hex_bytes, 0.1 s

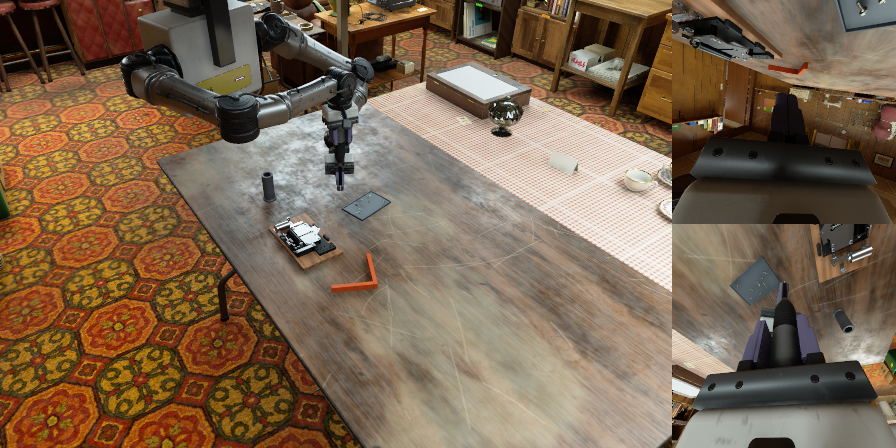R -4 774 1408, 0 100 0, -93 0 -36, 32. L -8 963 1434, 3 56 -83, 100 1 4, 0. Base. Camera 1083, -1 62 79, 100 2 0

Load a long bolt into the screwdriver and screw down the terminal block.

80480B8087FA7FC8F1FFF800800800800800800FFF800800800
